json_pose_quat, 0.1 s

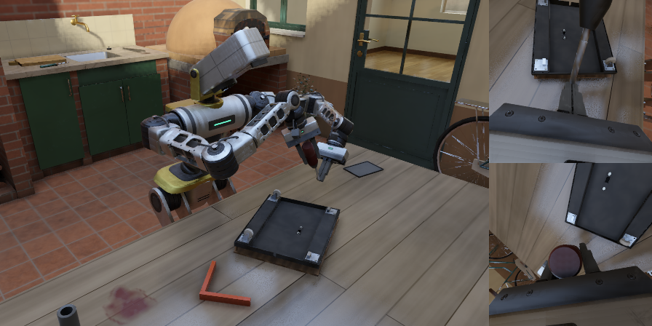R 405 128 228, 28 32 -91, -55 -72 -42, 35. L 385 223 113, 12 -68 -72, -99 -17 0, 1. Base. Camera 1088 -810 748, -66 62 -43, 68 73 1
{"right": {"position": [0.405, 0.128, 0.228], "rotation": [0.202, -0.924, 0.315, -0.081], "gripper": 0.035}, "left": {"position": [0.385, 0.223, 0.113], "rotation": [0.239, 0.709, -0.599, 0.286], "gripper": 0.001}, "base": [0.000, 0.000, 0.000]}

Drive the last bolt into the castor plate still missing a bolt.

{"right": {"position": [0.405, 0.129, 0.228], "rotation": [0.201, -0.924, 0.315, -0.083], "gripper": 0.025}, "left": {"position": [0.385, 0.222, 0.113], "rotation": [0.241, 0.708, -0.598, 0.289], "gripper": 0.015}}
